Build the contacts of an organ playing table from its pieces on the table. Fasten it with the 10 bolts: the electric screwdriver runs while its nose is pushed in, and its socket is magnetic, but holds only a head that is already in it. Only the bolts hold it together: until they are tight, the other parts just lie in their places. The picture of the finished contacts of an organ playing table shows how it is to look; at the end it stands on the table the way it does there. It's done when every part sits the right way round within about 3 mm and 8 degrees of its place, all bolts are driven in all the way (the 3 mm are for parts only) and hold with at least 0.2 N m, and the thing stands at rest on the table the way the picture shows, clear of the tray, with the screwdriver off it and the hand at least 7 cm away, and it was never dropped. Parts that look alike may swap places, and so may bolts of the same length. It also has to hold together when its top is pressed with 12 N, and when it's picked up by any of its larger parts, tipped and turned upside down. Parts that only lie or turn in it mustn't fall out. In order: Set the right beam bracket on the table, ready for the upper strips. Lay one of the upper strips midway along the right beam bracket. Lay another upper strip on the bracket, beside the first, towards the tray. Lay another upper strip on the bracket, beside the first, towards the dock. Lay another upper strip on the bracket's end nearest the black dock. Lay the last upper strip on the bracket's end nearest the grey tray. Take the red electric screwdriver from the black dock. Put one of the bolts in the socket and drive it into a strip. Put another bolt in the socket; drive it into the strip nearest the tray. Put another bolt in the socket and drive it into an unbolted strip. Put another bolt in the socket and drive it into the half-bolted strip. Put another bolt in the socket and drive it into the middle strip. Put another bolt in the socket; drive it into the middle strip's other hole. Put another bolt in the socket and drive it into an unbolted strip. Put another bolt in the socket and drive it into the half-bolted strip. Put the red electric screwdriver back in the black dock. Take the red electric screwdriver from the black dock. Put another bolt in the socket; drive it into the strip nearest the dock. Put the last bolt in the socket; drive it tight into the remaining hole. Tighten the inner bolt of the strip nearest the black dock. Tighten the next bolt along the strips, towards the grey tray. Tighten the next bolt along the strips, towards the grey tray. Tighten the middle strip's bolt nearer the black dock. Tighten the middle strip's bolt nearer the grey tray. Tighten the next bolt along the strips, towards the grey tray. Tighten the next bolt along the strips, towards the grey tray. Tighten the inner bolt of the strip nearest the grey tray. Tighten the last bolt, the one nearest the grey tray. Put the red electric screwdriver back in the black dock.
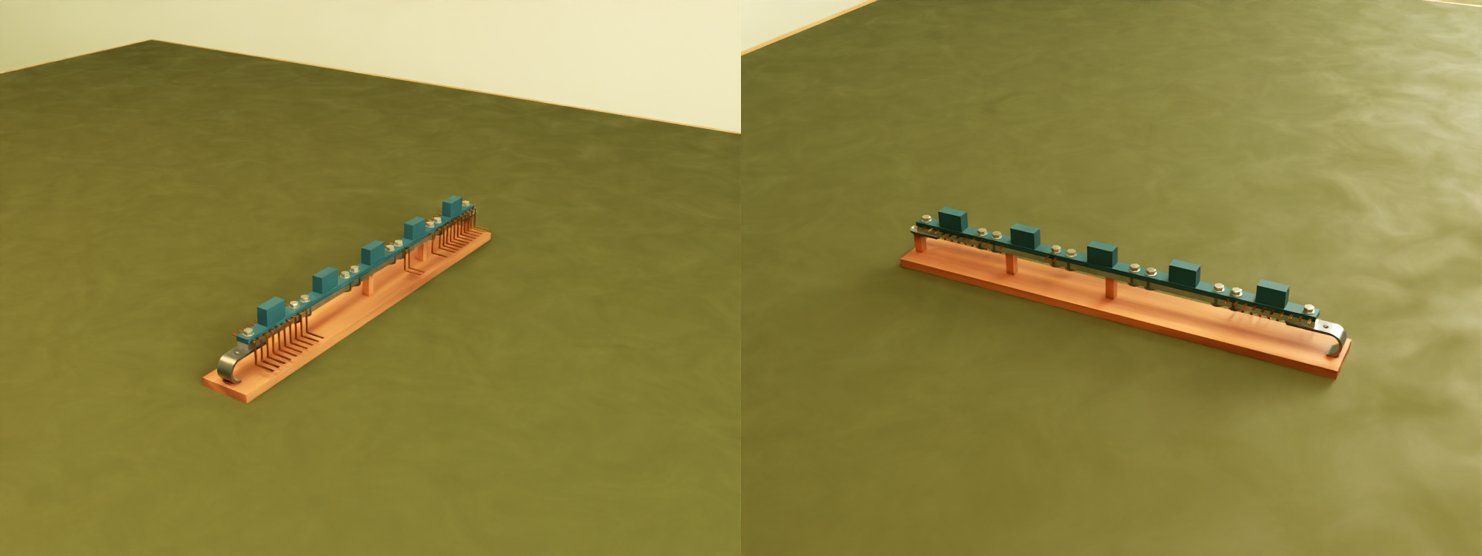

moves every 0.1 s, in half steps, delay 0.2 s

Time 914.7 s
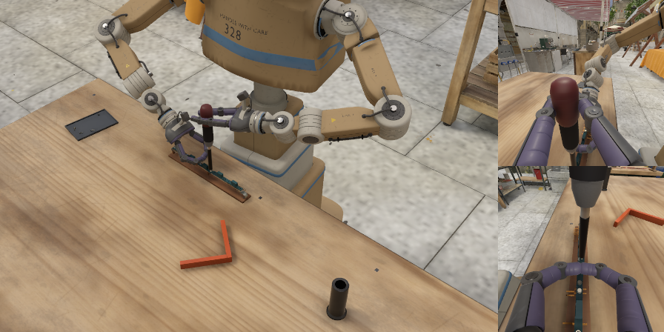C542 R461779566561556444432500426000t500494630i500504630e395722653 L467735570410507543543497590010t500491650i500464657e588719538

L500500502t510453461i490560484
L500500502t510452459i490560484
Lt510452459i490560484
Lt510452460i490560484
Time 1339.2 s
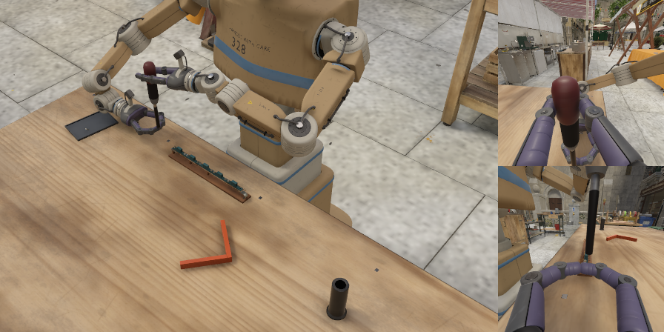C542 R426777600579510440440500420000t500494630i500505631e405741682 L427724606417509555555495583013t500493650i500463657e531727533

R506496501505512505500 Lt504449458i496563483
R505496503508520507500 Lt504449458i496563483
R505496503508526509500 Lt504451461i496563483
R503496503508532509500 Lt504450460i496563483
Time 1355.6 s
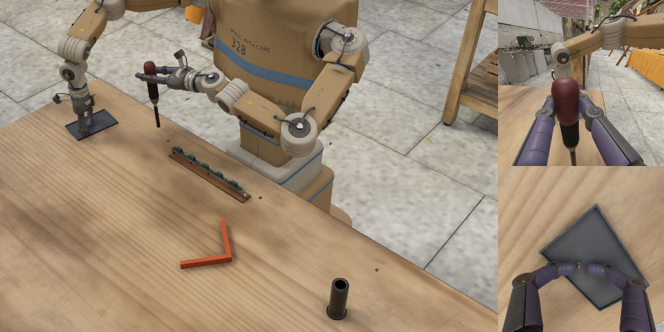C542 R368791628506600500504500600013t500485630i500515630e395700665 L427724606417509555555495583014t500493650i500463657e531728533

Lt504450459i496563482
Lt504449457i496563482
Lt504449458i496563482
Rt500505500i500495500 Lt504449458i496562482
R503496503 Lt504452461i496562483
Rt500505500i500495500 Lt504449458i496562483
Rt500504500i500495500 Lt504448456i496561483
Rt500503500i500495500 Lt504449458i496562483
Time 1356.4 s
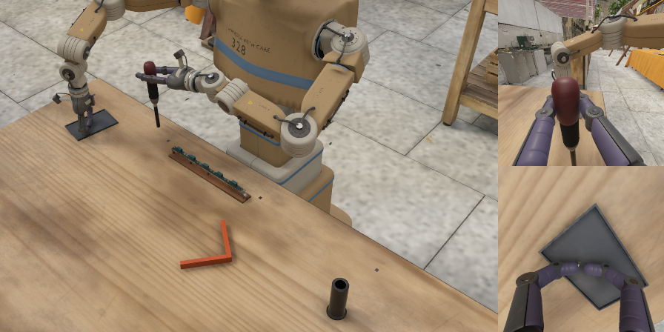C542 R368791628506600500504500600005t500489630i500511631e395700665 L427724606417509555555495583012t500493650i500464657e531728533

Rt500503500i500495500 Lt504451460i496562483
Ri500499500 Lt504451461i496562483
R504492499t500501499i500497498 Lt504450460i496562483
Rt500502498i500495497 Lt504452461i496562483
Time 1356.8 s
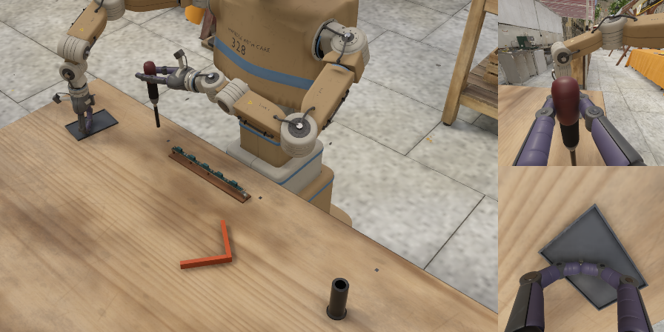C542 R368791628506600500504500600000t500492630i500506631e395700665 L427724606417509555555495583013t500493650i500463657e531728533

R504498501 Lt504451460i496562483
Rt500503498 Lt504451461i496562483
Ri500495497 Lt504451461i496562483
Lt504449458i496562483
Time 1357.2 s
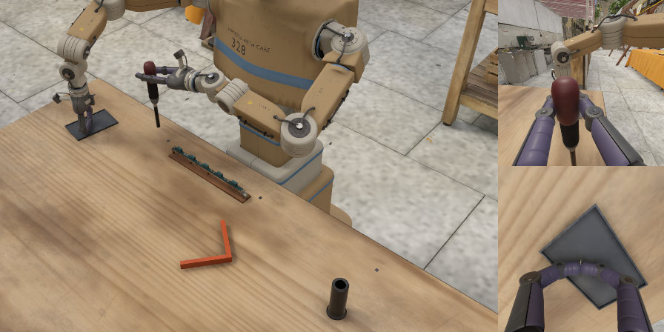C542 R368791628506600500504500600000t500492630i500506631e395699665 L427724606417509555555495583013t500492650i500463657e531728533

Lt504450459i496562483
Lt504449457i496562483
Lt504449458i496562483
Lt504449458i496562483
Lt504451460i496562483
Lt504451461i496562483
Lt504451461i496562483
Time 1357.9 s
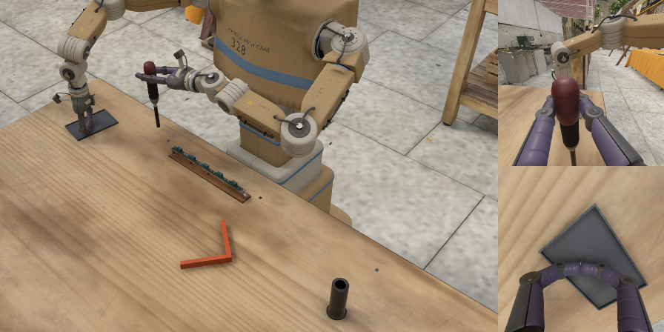C542 R368791628506600500504500600000t500492630i500506631e395700665 L427724606417509555555495583013t500492650i500463657e531728533

Lt504451461i496562483
Lt504451460i496562483
Lt504451461i496562483
Lt504451460i496562483
Lt504448456i496562483
Lt504450458i496563483
Lt504449457i496563483
Lt504450459i496563483
Lt504452461i496563483
Lt504450458i496563483
Lt504449457i496563482
Lt504451460i496564482
Lt504449457i496563482
Lt504449458i496562482
Lt504451460i496562482
Lt504451461i496562483
Lt504450460i496561483
Lt504451461i496561483
Lt504451460i496562483
Lt504451461i496562483
Lt504451460i496562483
Lt504449457i496562483
Lt504449458i496562483
Lt504451460i496562483
Lt504448456i496562483
Lt504449458i496562483
Lt504449457i496562483
Lt504449457i496562483
Lt504449457i496562483
Lt504450459i496561483
Lt504452461i496561484
Lt504450458i496561484
Lt504449457i496561484
Lt504452461i496562484
R502494502 Lt504449457i496562484
R502490502 Lt504451460i496562483
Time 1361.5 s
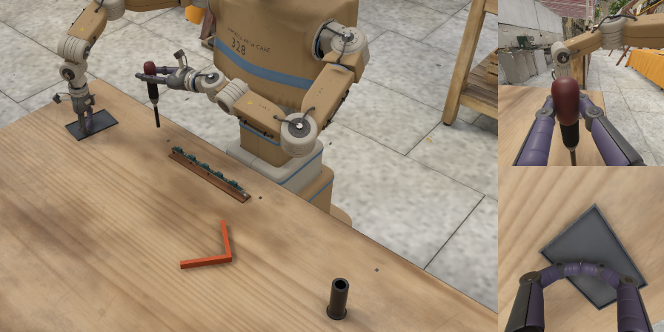C542 R368791628506600500504500600000t500492630i500506631e395700665 L427724606417509555555495583013t500492650i500463657e531728533

R504486501 Lt504449458i496563483
R504484499 Lt504449457i496563483
R504486499 Lt504449458i496562483
Lt504448456i496562483
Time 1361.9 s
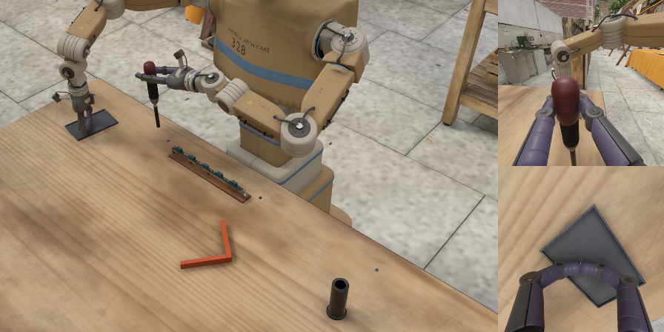C542 R368789628506600500504500600000t500492630i500506631e395699666 L427724606417509555555495583014t500493651i500463657e531728533

Lt504450459i496562483
Lt504449457i496562483
Lt504449458i496562483
Lt504450459i496562483
Lt504451461i496562483
Lt504451460i496562483
Lt504451461i496562483
Lt504451460i496562483
Lt504448456i496562483
Lt504449457i496562483
Lt504449457i496562483
Lt504449458i496562483
Lt504449457i496562483
Lt504451460i496562483
Lt504451461i496563483
Lt504451460i496563483
Lt504450458i496563483
Lt504448456i496563483
Lt504450459i496563483
Lt504451460i496563482
Lt504451461i496563482
Lt504451460i496563482
Lt504451461i496562482
Lt504451460i496562483
Lt504451461i496562483
Lt504451460i496562483
Lt504448456i496562483
Lt504449458i496563483
Lt504449456i496563483
Lt504449458i496563483
Lt504449458i496563483
Lt504451460i496563483
Lt504451460i496563482
Lt504451460i496563482
Lt504451461i496563482
R502494502 Lt504449457i496562482
R502490502 Lt504451460i496562483
R504484501500504500500 Lt504450460i496562483
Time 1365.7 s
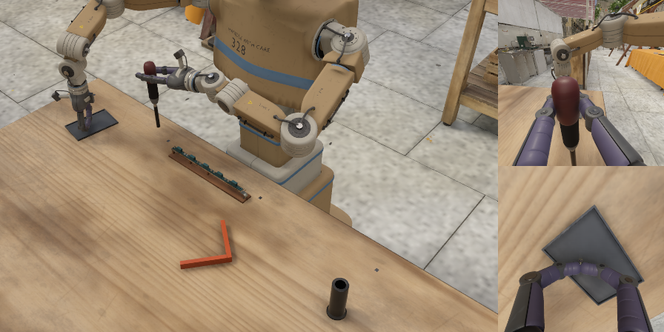C542 R368788628506600500504500600000t500492630i500506631e395698666 L427724606417509555555495583012t500493650i500464657e531728533

R510476500496512499500 Lt504451460i496562483
R518472498491528496500 Lt504451460i496562483
R526478497484550491500 Lt504451461i496563483
R534486495481566486500 Lt504449457i496563483
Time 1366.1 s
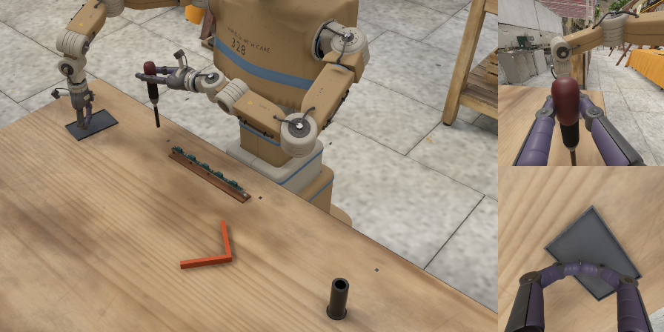C542 R369786628506600498508501600000t500492630i500506631e394697667 L427724606417509555555495583013t500493650i500463657e531728533

R540490494478576482500 Lt504449458i496563483
R543490491477580478500t500503499 Lt504448457i496563483
R543490491478578472500 Lt504450459i496563483
R543490491479580468500 Lt504449457i496563483
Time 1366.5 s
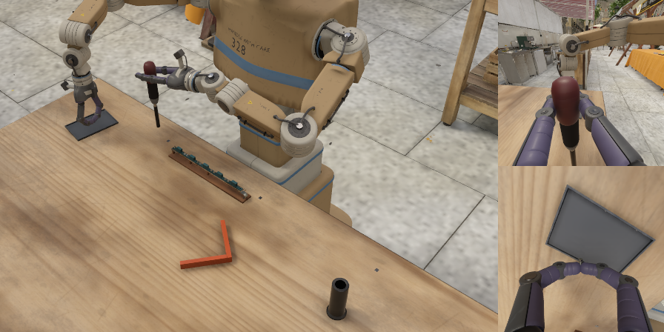C542 R377783625510598482550511586000t500492630i500506631e392699679 L427724606417509555555495583014t500493650i500463657e531728533

R541492491480580463500i500494496 Lt504449458i496563482
R543492491481580459500 Lt504449457i496563482
R543492491482576455500 Lt504451460i496563482
R543492491484572452500 Lt504451461i496562482
